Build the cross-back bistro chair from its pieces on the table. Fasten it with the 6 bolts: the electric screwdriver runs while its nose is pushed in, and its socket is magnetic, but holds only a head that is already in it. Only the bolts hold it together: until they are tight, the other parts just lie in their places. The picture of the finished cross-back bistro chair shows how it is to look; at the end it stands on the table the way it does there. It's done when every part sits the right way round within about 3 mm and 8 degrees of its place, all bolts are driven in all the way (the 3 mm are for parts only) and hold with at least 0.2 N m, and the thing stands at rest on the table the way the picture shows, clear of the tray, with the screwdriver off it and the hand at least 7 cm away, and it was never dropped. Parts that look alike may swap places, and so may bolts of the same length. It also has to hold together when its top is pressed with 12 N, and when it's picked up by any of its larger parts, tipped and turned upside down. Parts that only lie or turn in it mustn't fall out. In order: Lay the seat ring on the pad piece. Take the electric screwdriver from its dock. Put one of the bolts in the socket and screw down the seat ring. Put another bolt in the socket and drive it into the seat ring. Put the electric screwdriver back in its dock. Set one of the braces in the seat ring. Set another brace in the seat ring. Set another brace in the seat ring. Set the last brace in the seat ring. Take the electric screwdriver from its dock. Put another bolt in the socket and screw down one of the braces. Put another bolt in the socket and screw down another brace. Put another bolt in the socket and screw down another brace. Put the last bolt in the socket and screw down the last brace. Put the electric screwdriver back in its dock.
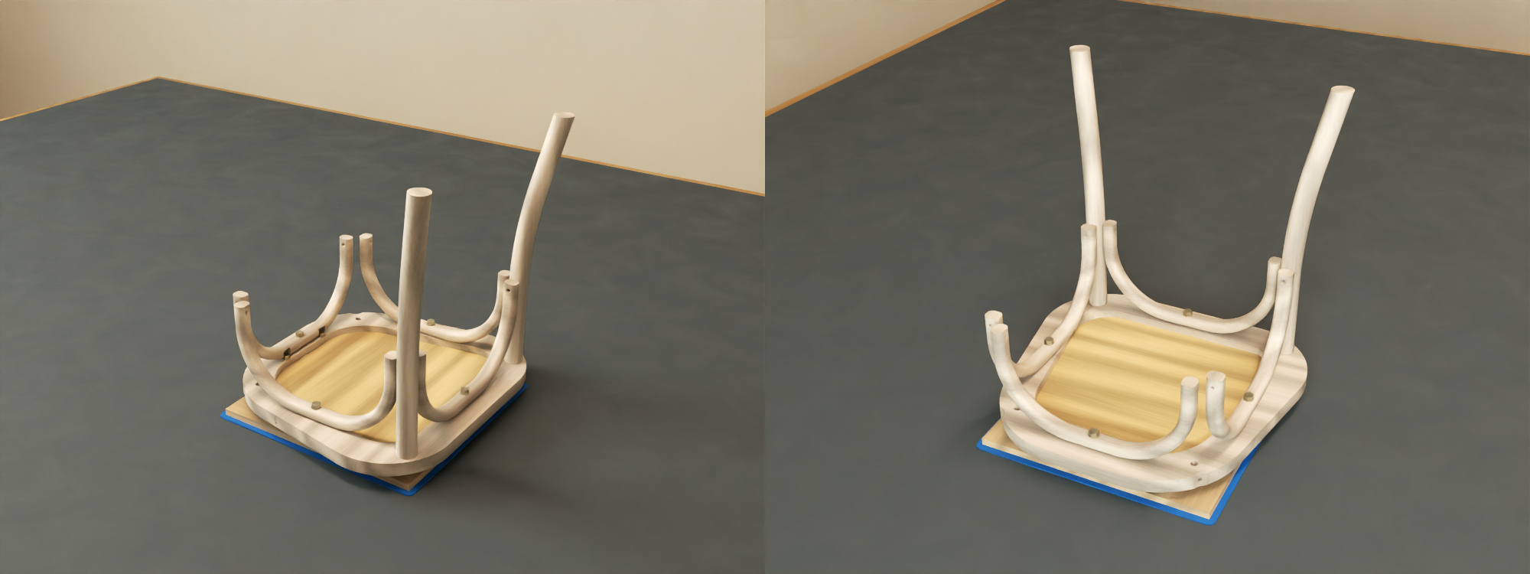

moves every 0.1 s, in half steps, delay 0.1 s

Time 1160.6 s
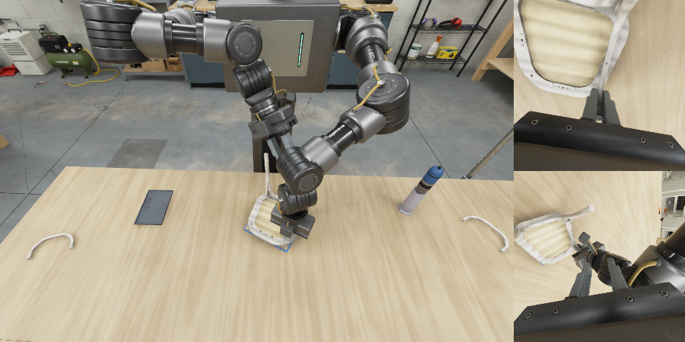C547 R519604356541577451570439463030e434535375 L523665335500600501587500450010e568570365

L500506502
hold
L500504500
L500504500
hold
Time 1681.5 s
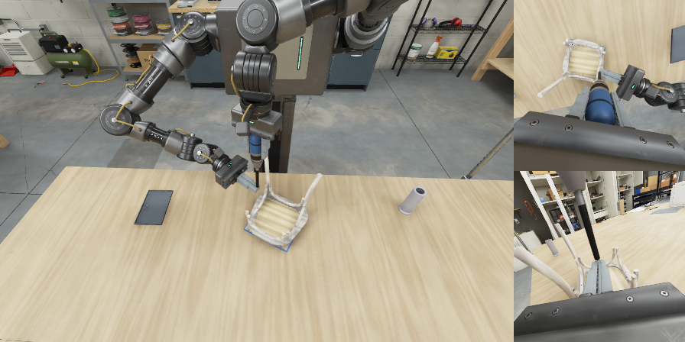C547 R499643364579514440439500421001e386612414 L499605364500600501411499546036e557516380

L500502500500464498500
L500502500500464500500
L502502500500462500500
L502500500500462500500e500504498
L502502502500462498500
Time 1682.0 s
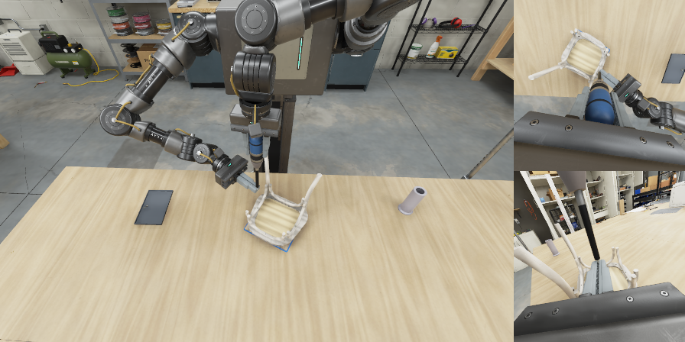C547 R499643364579514440439500421002e386612414 L499605364500600502401499517036e558518379

L500502502500462498500
L500502502500462500500
L500500500500464500500
L500500500500468500500
L500500500500474498500
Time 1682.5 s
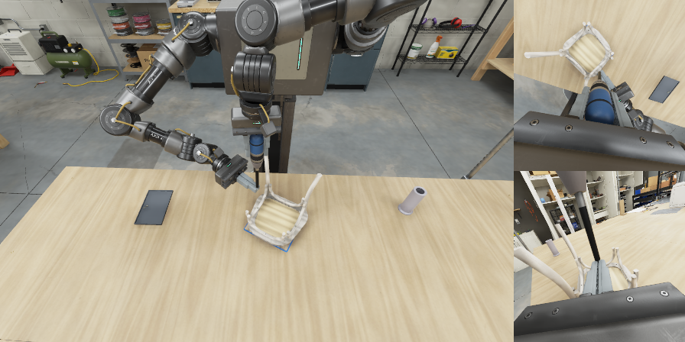C547 R499643364579514440439500421001e386612414 L499605364499600501401500486036e558519378

L500500500500482500500
hold
hold
hold
hold
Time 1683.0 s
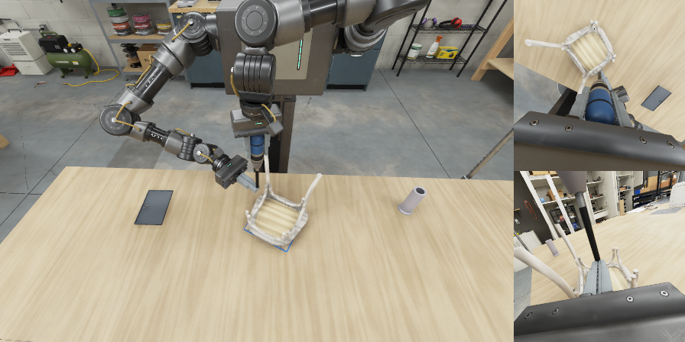C547 R499643364579514440439500421000e386612414 L499605364499600501403500476036e558520377

hold
hold
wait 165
R500500502500500500514
R500500502500500500510
hold
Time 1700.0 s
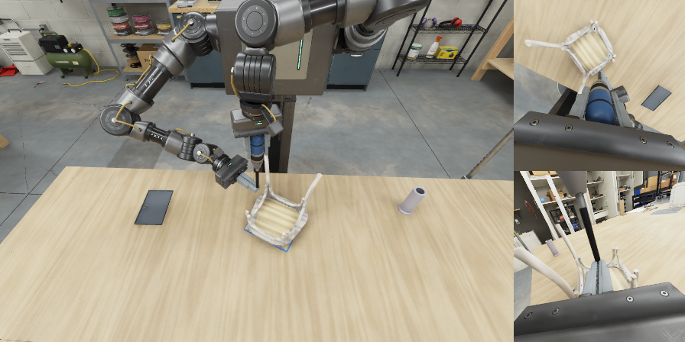C547 R499643364579514440439501421001e386612414 L499605364499600502403500476036e558520377

R500500500
hold
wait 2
R496500506
R490500510
R476502516510502496500
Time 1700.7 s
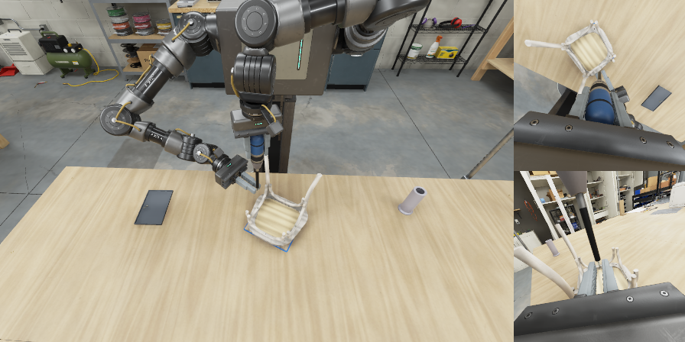C547 R499643365579514440439501421011e385612415 L499605364499600501403500476036e558520377

R462506519522504490500
R450512517544508483500e462464523 L502502496500498500500
R442516513562514475500 L506508486500496500500
R436518505579520472500 L511524468500490500500
R434520501587524468500 L513540452500484500500
